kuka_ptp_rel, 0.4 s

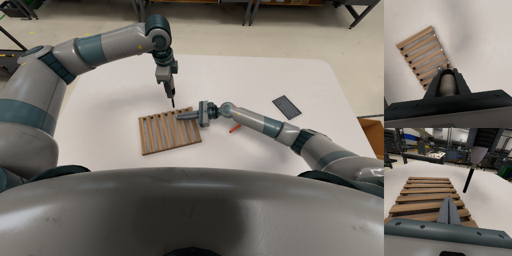R joints 33 31 -70 97 -77 30 -69, 483 79 46, 3 94 -35, 100 -3 0, 2. L joints 72 31 -76 113 -103 100 -12, 533 110 197, 0 1 -100, 100 -3 0, 36. Torso joints 767. Base. Camera 116 1 709, 42 1 -91, 2 -100 0

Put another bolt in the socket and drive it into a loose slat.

R: PTP_REL {A1 0.41, A2 -5.23, A3 4.19, A4 -5.21, A5 5.67, A6 2.76, A7 -5.51}
R: GRIP(4.4)
L: PTP_REL {A1 8.71, A2 4.89, A3 -3.45, A4 -1.72, A5 7.28, A6 -2.64, A7 -4.62}
L: GRIP(0.4)
SET_torso({t1 -3.8})
